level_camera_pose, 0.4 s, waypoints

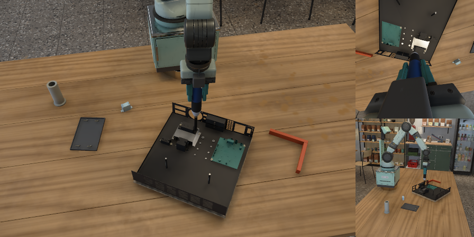R 43 666 650, 0 100 2, -100 0 -4, 33. Camera 892, -2 76 64, 100 2 0
R511666412500600502400500496033

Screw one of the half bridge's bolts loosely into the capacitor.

R510666413499600501413500450000
